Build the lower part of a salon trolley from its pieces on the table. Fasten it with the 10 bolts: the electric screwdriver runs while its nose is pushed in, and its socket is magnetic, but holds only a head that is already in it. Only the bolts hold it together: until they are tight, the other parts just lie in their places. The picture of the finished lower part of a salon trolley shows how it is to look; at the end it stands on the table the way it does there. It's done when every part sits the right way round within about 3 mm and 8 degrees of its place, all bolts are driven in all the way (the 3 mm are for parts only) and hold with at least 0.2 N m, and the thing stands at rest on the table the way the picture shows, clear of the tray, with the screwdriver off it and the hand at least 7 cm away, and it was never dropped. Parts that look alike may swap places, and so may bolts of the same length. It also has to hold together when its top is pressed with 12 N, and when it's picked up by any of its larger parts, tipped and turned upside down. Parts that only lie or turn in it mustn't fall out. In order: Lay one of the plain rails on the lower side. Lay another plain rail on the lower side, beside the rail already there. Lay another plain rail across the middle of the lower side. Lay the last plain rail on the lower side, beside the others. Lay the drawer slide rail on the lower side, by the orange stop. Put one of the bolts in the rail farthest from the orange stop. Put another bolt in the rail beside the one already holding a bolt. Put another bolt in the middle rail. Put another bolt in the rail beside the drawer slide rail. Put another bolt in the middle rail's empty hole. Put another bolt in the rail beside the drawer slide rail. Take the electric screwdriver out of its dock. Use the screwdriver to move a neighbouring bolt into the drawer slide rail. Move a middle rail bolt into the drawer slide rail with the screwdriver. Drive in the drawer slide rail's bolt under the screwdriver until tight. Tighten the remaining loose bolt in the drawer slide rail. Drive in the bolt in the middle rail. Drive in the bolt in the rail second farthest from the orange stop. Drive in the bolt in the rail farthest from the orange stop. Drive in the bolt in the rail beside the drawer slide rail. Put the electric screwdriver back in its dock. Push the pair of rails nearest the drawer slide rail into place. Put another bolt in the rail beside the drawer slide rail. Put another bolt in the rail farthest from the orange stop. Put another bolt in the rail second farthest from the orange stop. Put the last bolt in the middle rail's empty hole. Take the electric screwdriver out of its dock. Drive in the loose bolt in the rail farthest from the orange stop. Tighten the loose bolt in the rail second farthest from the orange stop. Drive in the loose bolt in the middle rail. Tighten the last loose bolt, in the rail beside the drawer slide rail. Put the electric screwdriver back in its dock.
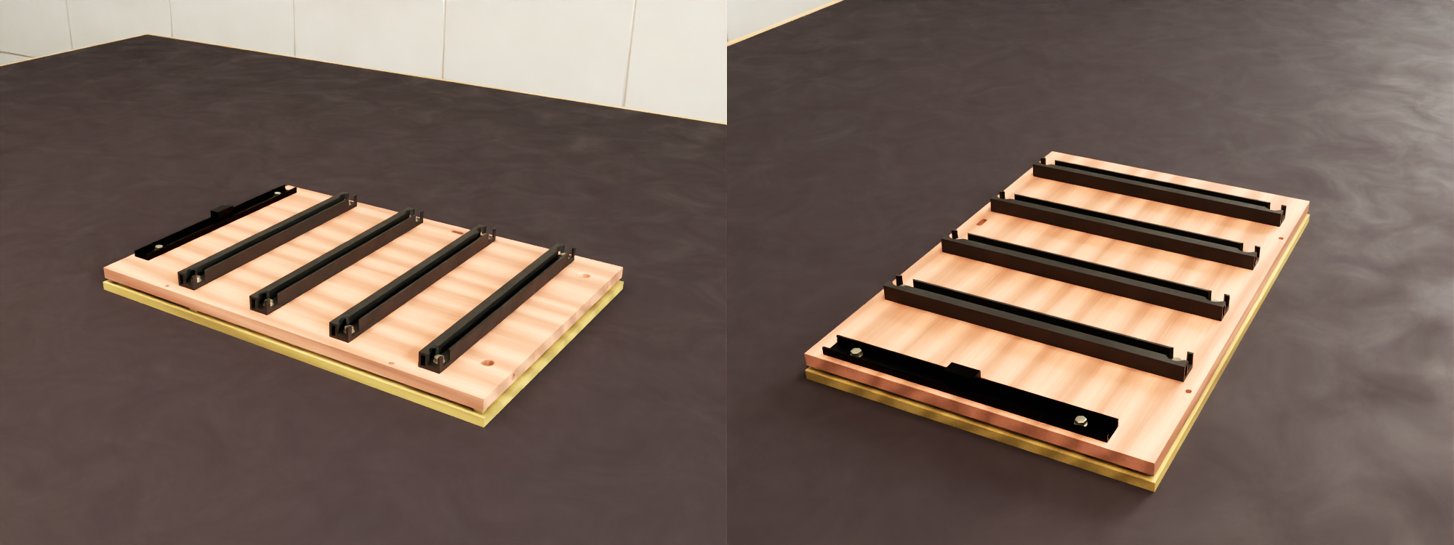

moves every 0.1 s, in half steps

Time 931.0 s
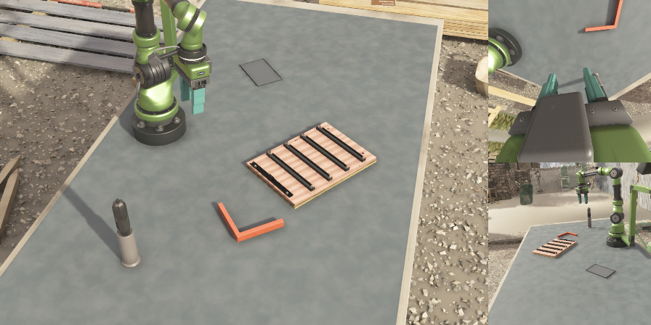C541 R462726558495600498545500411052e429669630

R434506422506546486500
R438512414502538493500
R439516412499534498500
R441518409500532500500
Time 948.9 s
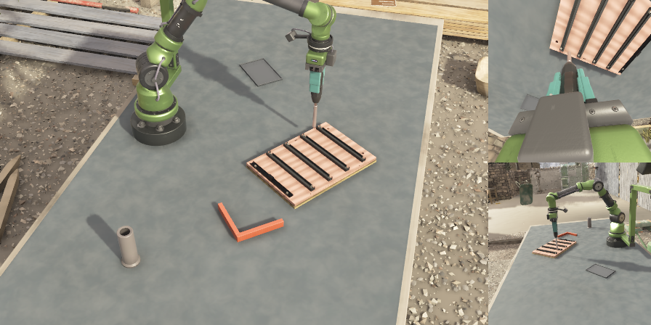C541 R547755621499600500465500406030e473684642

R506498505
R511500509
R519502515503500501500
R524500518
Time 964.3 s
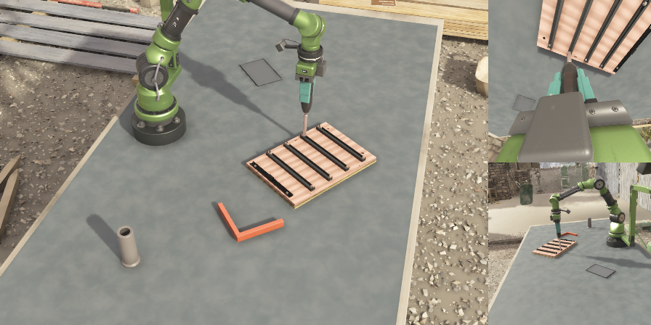C541 R539760615498600500465500406030e469682640

R501514502
hold
R500510500
R500510500
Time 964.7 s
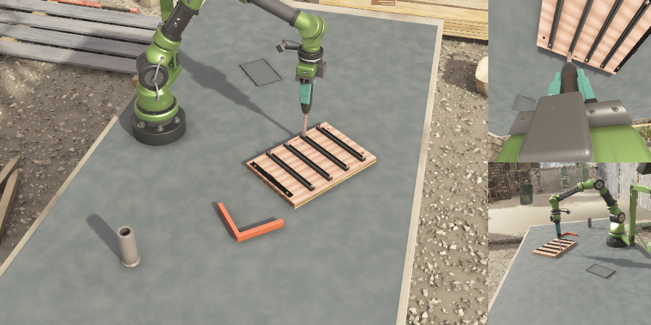C541 R539761615498600501465500406030e470682640

R500508500
R500510500
hold
hold
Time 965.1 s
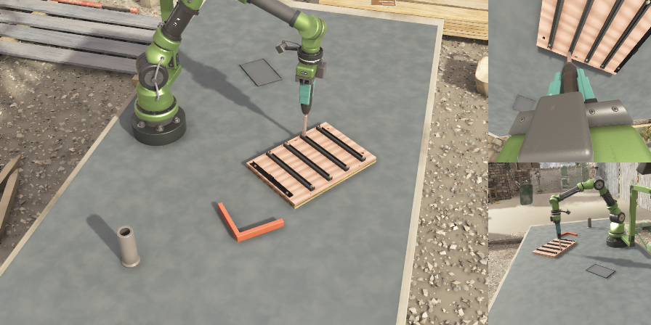C541 R539761615498600501465500406030e470682640

hold
hold
hold
hold
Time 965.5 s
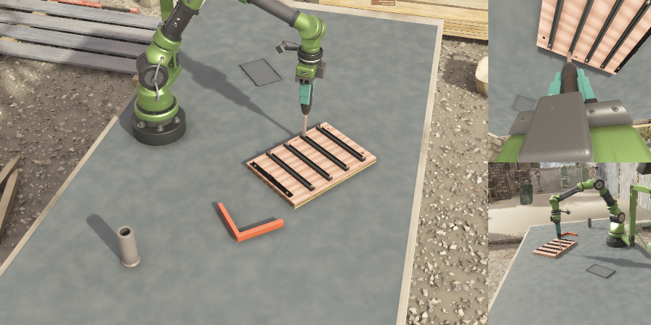C541 R539761615498600501465500406030e470682640

hold
hold
R499508498
hold
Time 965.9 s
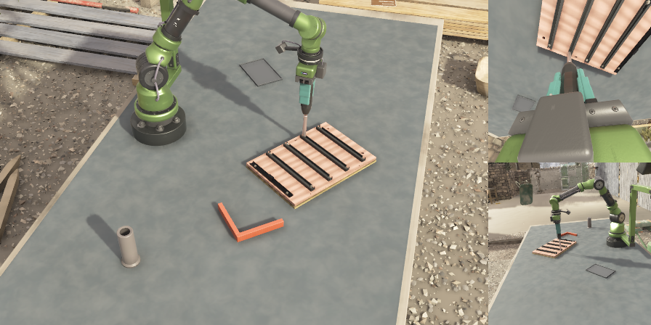C541 R539761615498600501465500406030e470682640

R499508498
hold
hold
R497510499
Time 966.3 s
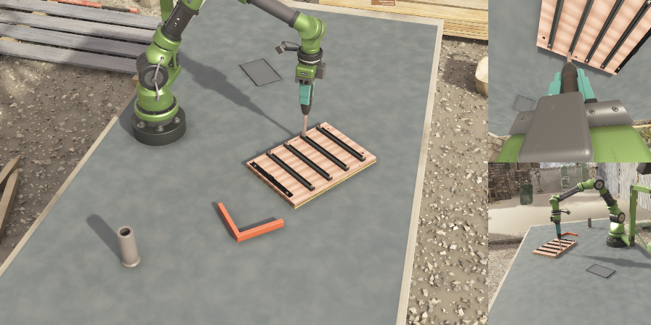C541 R539761615498600501465501406030e470682640

hold
hold
R500508500
hold
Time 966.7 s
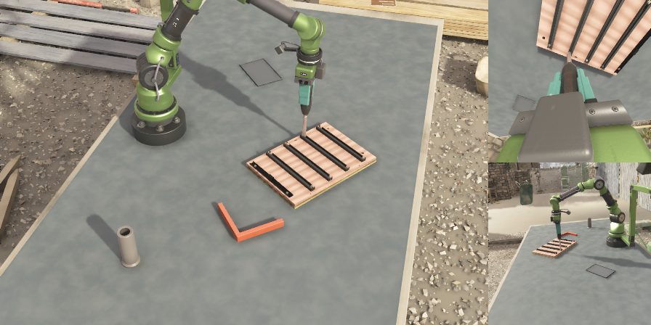C541 R539762615499600501465501406030e470682640

hold
hold
hold
hold
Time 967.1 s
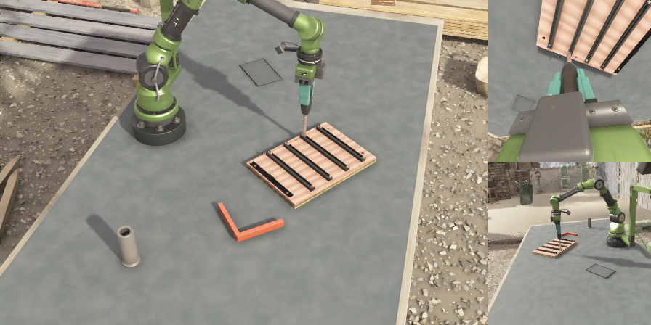C541 R539762615499600501465501406030e470682640

hold
hold
hold
R499508498500504500500
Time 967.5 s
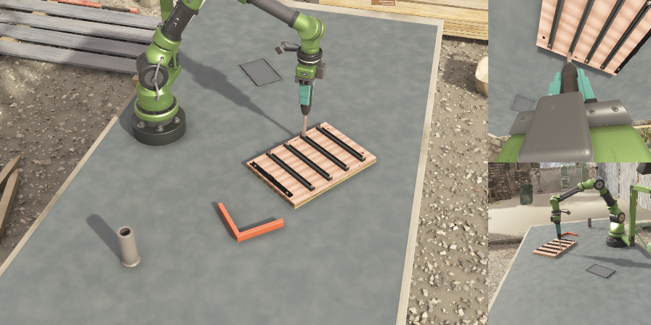C541 R539762615499600501465501406030e470682640

hold
hold
hold
hold
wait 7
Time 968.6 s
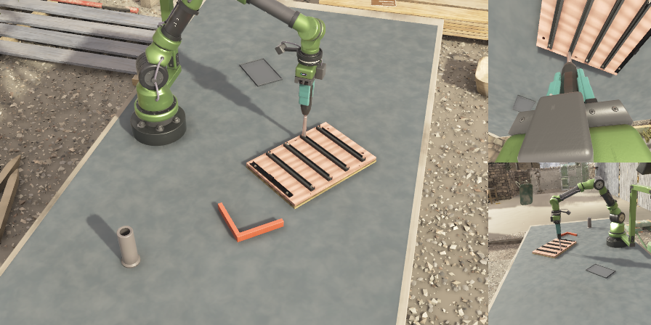C541 R539762615499600501465501406030e470682640

R500504500
R500498500
R500496500500498500500
R500496500500496500500
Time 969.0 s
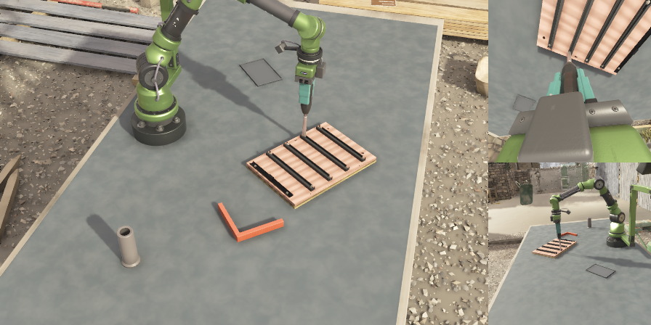C541 R539761615499600502465501406030e469682640

R500496500500494500500
R500494500500494500500
R500490500
R500486500
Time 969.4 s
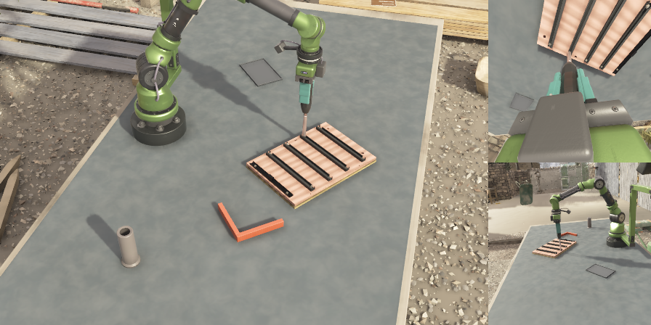C541 R539760615499600501468501405030e469681639

hold
hold
hold
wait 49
R500494500
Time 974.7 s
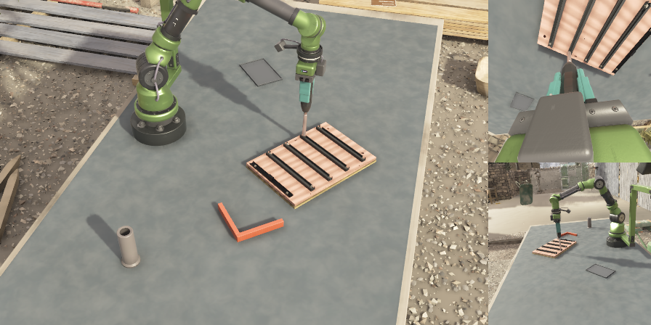C541 R539759615498600501468501405030e469681639

R500486500
R492480494
R473478481500502500500
R458482467500504500500
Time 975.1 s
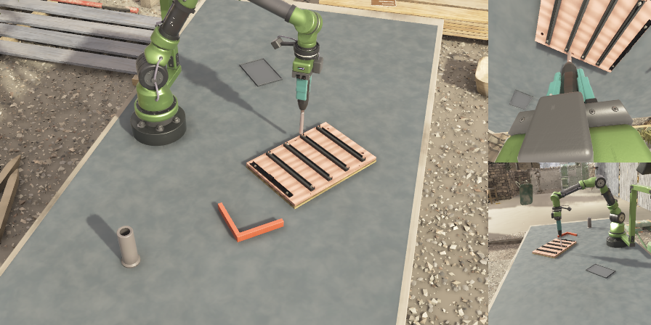C541 R535756612499600501468501405030e466680639

R447490458500506500500
R448502460
R465512473
R483516486498502501500
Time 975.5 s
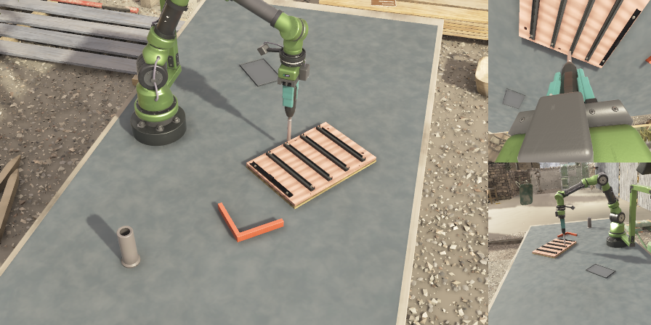C541 R527757605499600501466501406030e460676636

R496514495
R500510500
R498506501
R496504501
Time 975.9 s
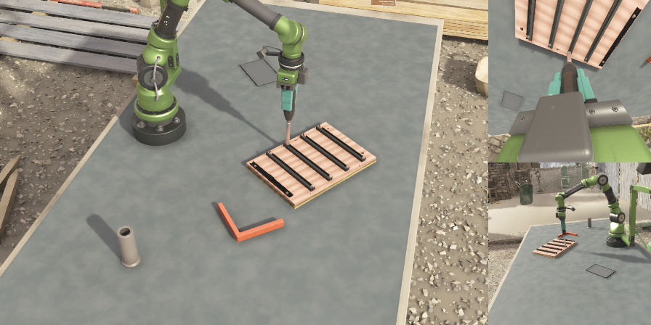C541 R526759605499600501465500406030e460676636

R497500503
R501500504
R505500503
hold
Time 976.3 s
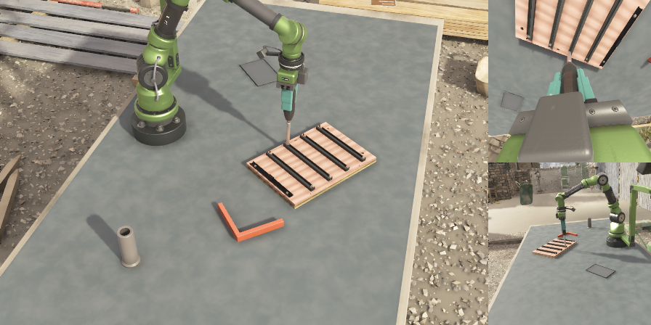C541 R526759606499600500465500406030e460676636

R504500499
R503500497
R501500496502500499500
R499500496
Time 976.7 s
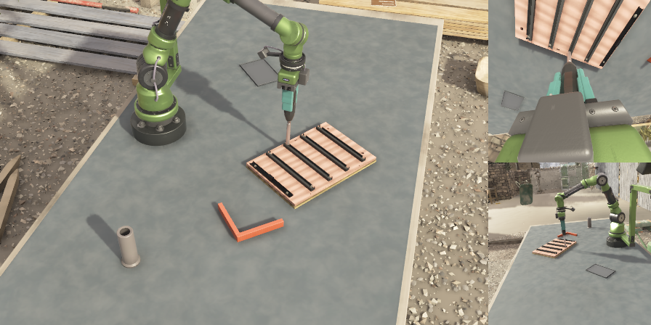C541 R527760605498600502465501406030e461677636

R497500497
R496500499
R499500503
R501502504
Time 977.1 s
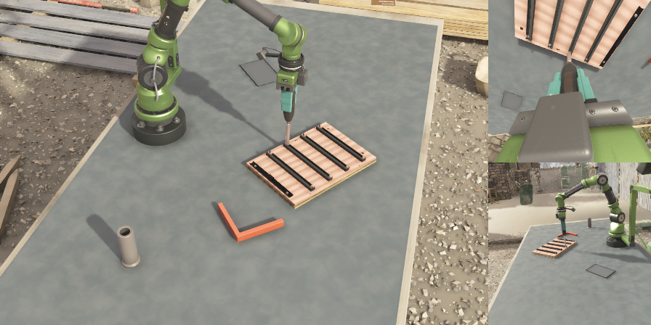C541 R526760605499600501465501406030e460676636

R503506501
R503510501
R500510500
R500510500
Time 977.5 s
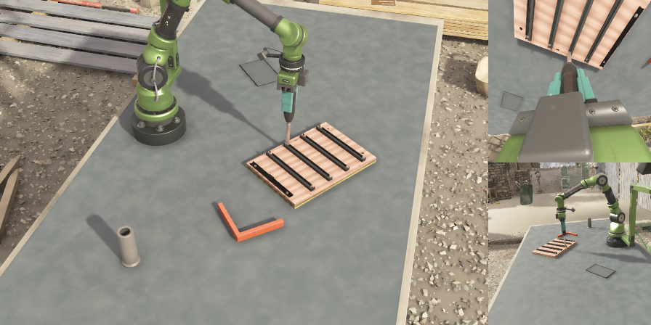C541 R526761605498600501465500406030e461677636

R500510500
hold
R500510500
hold
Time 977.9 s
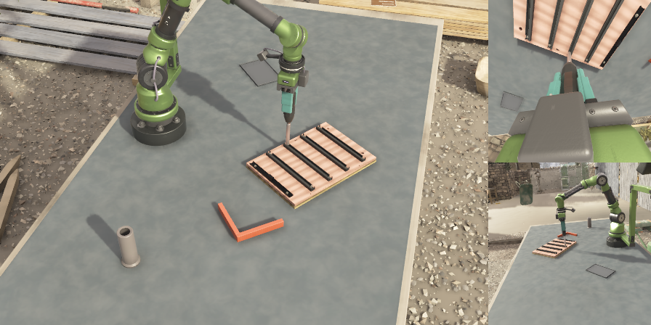C541 R526761605498600501465501406030e461677636

hold
hold
hold
hold
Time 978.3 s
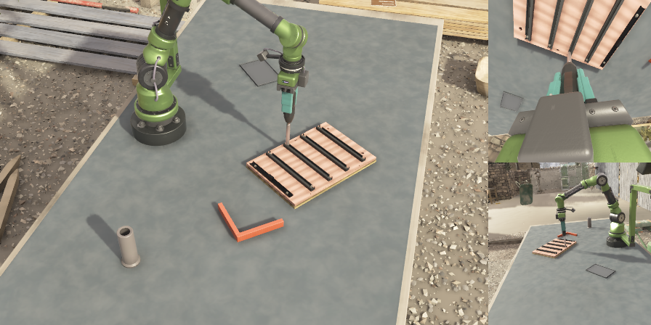C541 R526761605498600501465501406030e461677636

hold
hold
hold
hold
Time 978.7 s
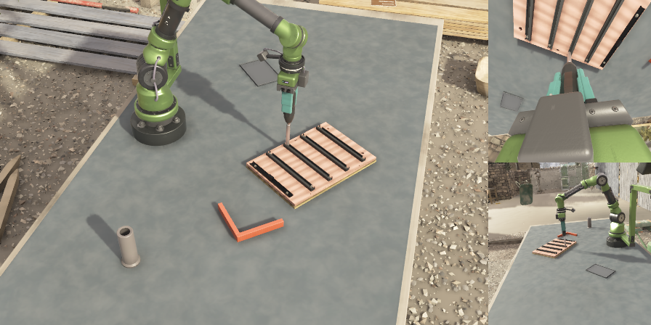C541 R526761605498600501465501406030e461677636

R500508500
R498510501
hold
R497508499
